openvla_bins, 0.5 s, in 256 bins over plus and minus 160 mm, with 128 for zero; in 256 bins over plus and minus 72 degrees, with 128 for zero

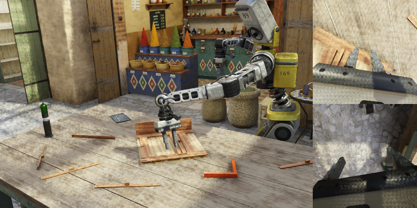R 426 -191 2011, 6 95 29, -38 29 -88, 110. L 67 186 1355, 19 98 6, -91 20 -36, 32. Base. Camera 677, -6 -95 -30

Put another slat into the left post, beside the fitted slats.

128 128 128 128 128 128 255 115 145 78 107 189 146 74 128 128 128
